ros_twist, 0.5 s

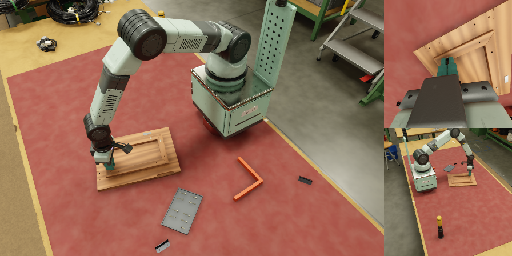R 520 -6 807, 4 -3 -100, -52 -85 1, 6. Camera 552 655 1690, -33 -57 -76, -86 51 -1

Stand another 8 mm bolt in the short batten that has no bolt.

twist: {linear: {x: 0.000, y: 0.001, z: -0.008}, angular: {x: 0.00, y: 0.01, z: 0.00}}
gripper: {position: 0.000}
